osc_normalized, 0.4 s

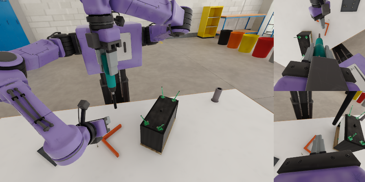R 444 -115 952, -71 49 -51, 38 87 31, 0. L 433 -70 1168, 0 -1 -100, -86 -51 0, 36. Base. Camera 824 -102 1334, -79 25 -56, 33 94 -4

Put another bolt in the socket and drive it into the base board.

[-0.103, -0.108, -0.197, 0.301, -0.413, 0.490, 1.00, 0.000, 0.000, 0.000, 0.000, 0.000, 0.000, 0.99, 0.000, 0.000, 0.000]
